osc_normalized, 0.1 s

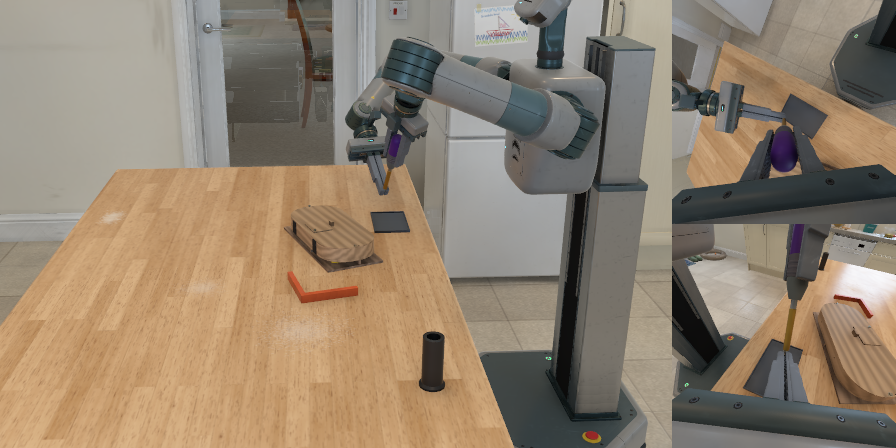R 446 -141 849, -20 76 -62, 97 26 0, 2. L 426 -67 965, 12 -48 -87, -57 68 -46, 34. Base. Camera 646 1947 1562, -3 -93 -36, -100 4 -1

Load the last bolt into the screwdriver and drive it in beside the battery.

[0.000, 0.000, 0.000, 0.000, 0.000, 0.000, 0.95, 0.004, -0.009, -0.006, 0.000, 0.000, 0.000, 0.62, 0.000, 0.000, 0.000]
